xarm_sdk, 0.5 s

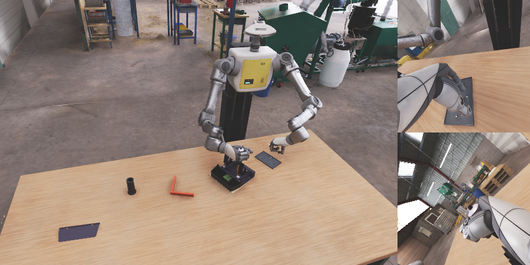R 735 -280 1003, 17 99 1, 99 -17 3, 0, tips 22 61 116, 21 38 76, 6 37 76, -10 33 70. L 577 -6 818, -6 6 -100, 69 73 0, 8, tips 17 -34 122, 19 -68 124, 7 -47 80, -11 -43 71. Base. Camera 1684 -879 1892, -78 24 -58, 27 96 4
right.set_servo_cartesian([735.3, -279.9, 1002.9, 63.1, -88.2, -162.7])
right.set_gripper_position(0)
right.move_thumb(22.0, 61.3, 116.3)
right.move_index(21.2, 38.3, 76.5)
right.move_middle(6.1, 36.9, 75.8)
right.move_ring(-9.7, 33.3, 69.8)
left.set_servo_cartesian([577.3, -5.9, 817.6, -180.0, -4.9, 136.6])
left.set_gripper_position(63)
left.move_thumb(16.9, -33.5, 122.4)
left.move_index(18.6, -68.0, 124.0)
left.move_middle(7.0, -47.0, 79.8)
left.move_ring(-10.7, -43.3, 71.5)
base.move(0.0, 0.0, 0.0)

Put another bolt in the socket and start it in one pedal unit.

right.set_servo_cartesian([734.8, -278.5, 985.1, 75.4, -88.4, -175.0])
right.move_thumb(23.2, 68.7, 111.9)
right.move_index(22.2, 46.2, 60.6)
right.move_middle(6.6, 45.9, 62.9)
right.move_ring(-10.5, 44.3, 59.7)
left.set_servo_cartesian([577.2, -5.7, 817.7, -180.0, -4.9, 136.6])
left.set_gripper_position(60)
left.move_thumb(17.0, -33.4, 122.4)
left.move_middle(7.0, -46.2, 79.1)
left.move_ring(-10.7, -43.6, 70.8)
base.move(0.0, 0.1, 0.0)
